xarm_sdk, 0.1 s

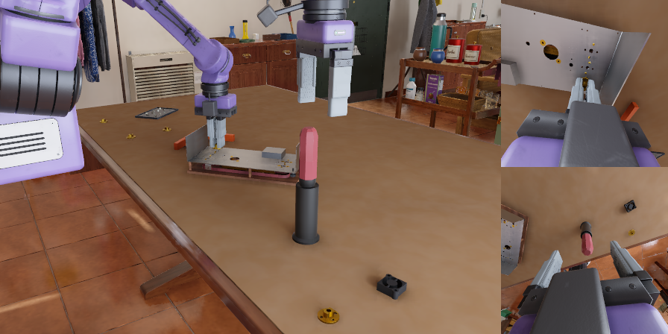R 470 -329 1002, 0 0 -100, -21 -98 0, 94. L 502 111 814, 0 0 -100, -64 77 0, 10. Base. Camera 10 -875 1155, 48 80 -35, 85 -52 -2
right.set_servo_cartesian([469.8, -329.3, 1001.7, -179.9, -0.1, -11.9])
right.set_gripper_position(850)
left.set_servo_cartesian([502.0, 110.8, 814.5, 179.9, 0.0, -140.4])
left.set_gripper_position(88)
base.move(0.0, 0.0, 0.0)

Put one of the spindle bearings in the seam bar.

right.set_servo_cartesian([469.8, -329.2, 1001.7, -179.9, -0.1, -11.9])
left.set_servo_cartesian([501.8, 110.3, 808.4, 180.1, 0.1, -140.4])
left.set_gripper_position(3)
